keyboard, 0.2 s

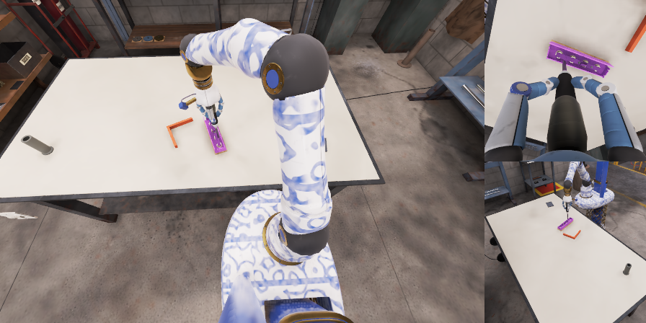R -114 520 485, 4 100 2, -17 -1 99, 23, tips 0 -19 146, 17 10 146, -17 9 146. Base. Camera 700, 0 88 48, 100 0 0

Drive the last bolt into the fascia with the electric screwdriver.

> j1 x14
